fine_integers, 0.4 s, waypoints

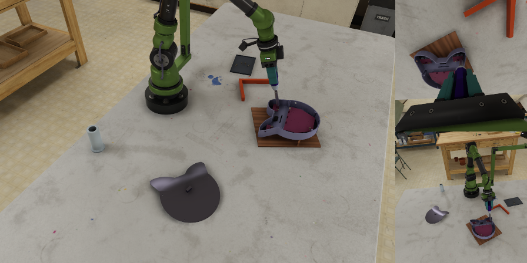R 375 124 158, 30 7 -95, -21 98 0, 28. Camera 542 -841 811, -31 64 -70, 90 44 1
37511,12362,15754,-3040,28094,545,2753

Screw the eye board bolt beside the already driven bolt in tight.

37547,12376,15696,-3041,28082,565,0
